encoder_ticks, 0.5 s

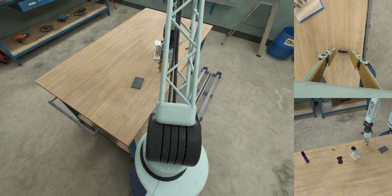R joints 64 49 115 1 16 -147, 336 -623 45, 0 0 -100, -99 14 0, 66. Torso joints 166. Base. Camera 19 149 825, 31 -49 -81, -84 -54 0
2776,2610,3353,2056,2229,380,66,166,0,0,2048

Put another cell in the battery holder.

2775,2620,3353,2058,2216,379,66,166,0,0,2048
